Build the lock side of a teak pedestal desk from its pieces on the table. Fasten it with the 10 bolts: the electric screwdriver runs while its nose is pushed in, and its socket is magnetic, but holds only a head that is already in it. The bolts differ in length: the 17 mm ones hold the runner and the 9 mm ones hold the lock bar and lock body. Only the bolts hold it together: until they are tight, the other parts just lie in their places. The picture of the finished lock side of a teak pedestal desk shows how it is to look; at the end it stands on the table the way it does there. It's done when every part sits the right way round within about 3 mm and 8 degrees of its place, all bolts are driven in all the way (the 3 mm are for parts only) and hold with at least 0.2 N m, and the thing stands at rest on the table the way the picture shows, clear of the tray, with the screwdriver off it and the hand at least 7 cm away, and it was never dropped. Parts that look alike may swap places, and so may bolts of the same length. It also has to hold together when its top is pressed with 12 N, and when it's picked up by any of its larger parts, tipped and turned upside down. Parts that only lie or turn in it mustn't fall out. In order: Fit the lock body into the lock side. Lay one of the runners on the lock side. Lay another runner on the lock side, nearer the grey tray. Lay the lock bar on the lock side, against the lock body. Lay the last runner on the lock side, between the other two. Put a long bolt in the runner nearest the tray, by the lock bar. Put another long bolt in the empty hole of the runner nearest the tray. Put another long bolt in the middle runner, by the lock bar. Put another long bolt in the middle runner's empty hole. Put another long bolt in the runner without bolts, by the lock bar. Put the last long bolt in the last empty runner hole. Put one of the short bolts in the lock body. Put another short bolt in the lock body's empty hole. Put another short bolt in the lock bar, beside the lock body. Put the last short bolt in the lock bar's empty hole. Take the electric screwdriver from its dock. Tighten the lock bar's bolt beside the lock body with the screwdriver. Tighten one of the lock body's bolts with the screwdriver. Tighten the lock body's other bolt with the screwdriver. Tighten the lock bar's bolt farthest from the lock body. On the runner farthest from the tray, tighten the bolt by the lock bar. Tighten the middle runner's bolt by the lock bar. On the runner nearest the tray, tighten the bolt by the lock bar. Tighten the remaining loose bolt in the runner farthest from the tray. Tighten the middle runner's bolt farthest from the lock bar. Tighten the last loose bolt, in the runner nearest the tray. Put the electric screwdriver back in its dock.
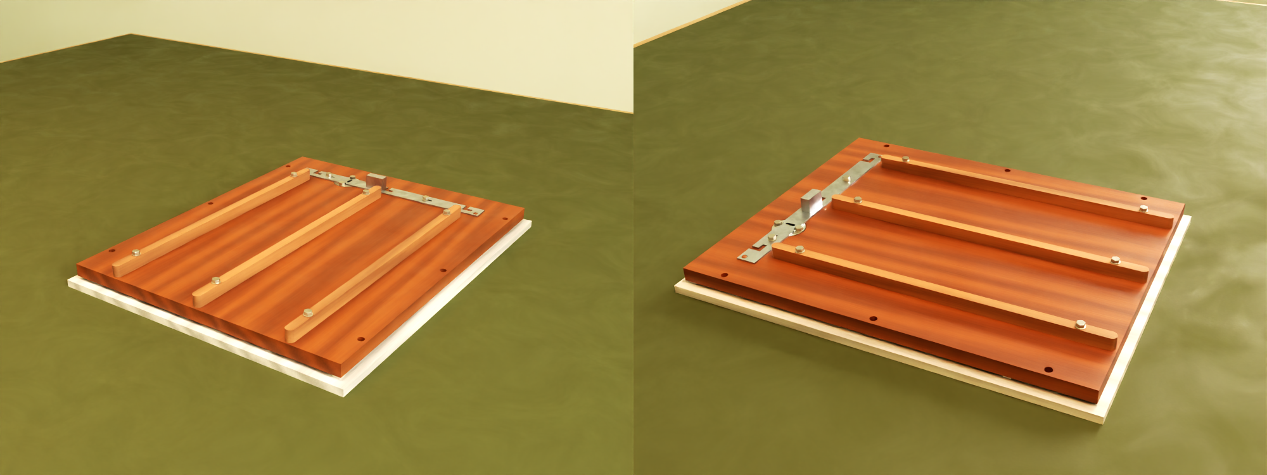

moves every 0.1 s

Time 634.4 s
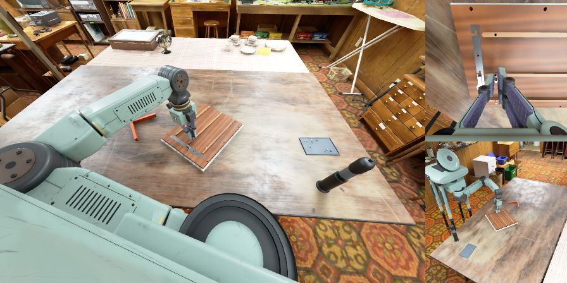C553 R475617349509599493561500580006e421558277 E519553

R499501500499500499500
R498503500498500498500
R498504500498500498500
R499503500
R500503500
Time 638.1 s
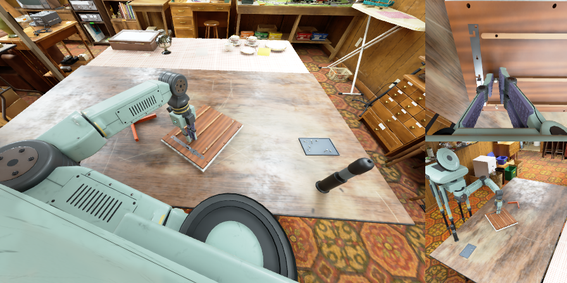C553 R474621349511599491560501580011e421558278 E519553

hold
hold
hold
hold
hold
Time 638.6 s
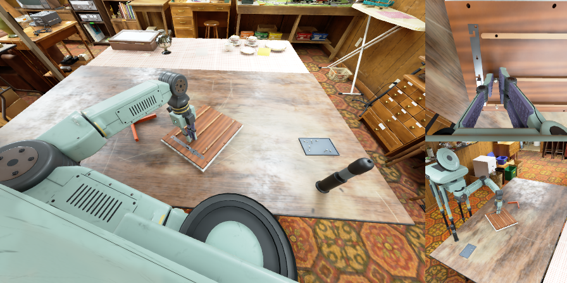C553 R474621349510599491560501580011e421558278 E519553

hold
hold
hold
hold
hold
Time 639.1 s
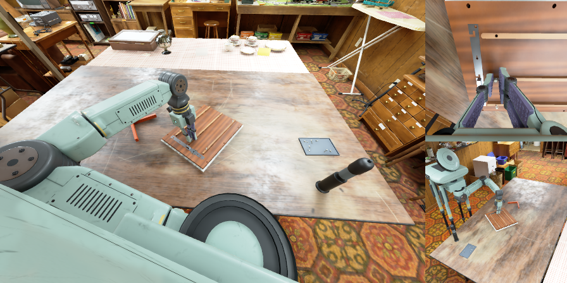C553 R474621349511599491560501580011e421558278 E519553

hold
R501497500
R502492500500501500508
R508488500500506500500
R515486500500512500500
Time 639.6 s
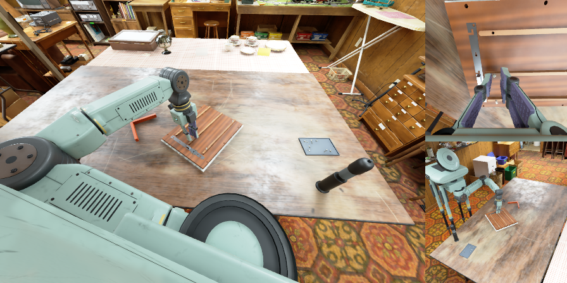C553 R476618350510599490565501576020e422556278 E519553

R525489500500520500500
R531495499500528500500
R535500499501533501500
R538502498501534501500
R538502497501534500500
